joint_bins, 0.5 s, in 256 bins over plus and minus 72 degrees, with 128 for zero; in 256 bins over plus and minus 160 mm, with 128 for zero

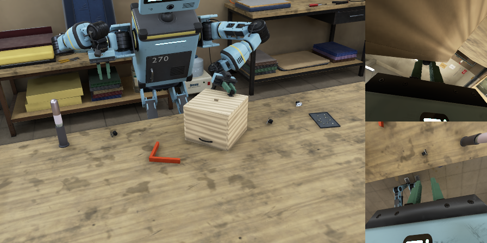R joints 141 69 -86 106 104 -109 40, 449 -386 1044, 0 0 -100, 1 -100 0, 24. L joints 132 36 -125 118 -5 -77 -41, 633 157 955, 99 -4 -11, 0 94 -34, 18. Torso joints 359. Base. Camera 2041 -462 1622, -85 23 -47, 28 96 -5

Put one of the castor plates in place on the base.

128 128 128 128 128 128 128 57 128 128 128 128 127 128 128 1 128 128 128 128
